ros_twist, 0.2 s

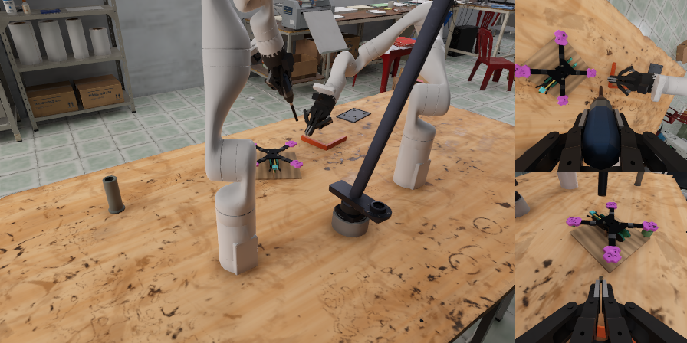R 427 -210 839, -22 74 -64, 95 31 3, 2. L 379 -45 1056, 10 -45 -89, 31 -83 46, 34. Camera -542 664 1433, 72 -47 -52, -55 -84 0

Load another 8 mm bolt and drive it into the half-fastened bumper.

right_twist: {linear: {x: 0.009, y: 0.003, z: 0.000}, angular: {x: 0.09, y: -0.26, z: 0.14}}
right_gripper: {position: 0.000}
left_twist: {linear: {x: 0.023, y: -0.089, z: -0.058}, angular: {x: 0.02, y: 0.17, z: 0.39}}
left_gripper: {position: 0.024}
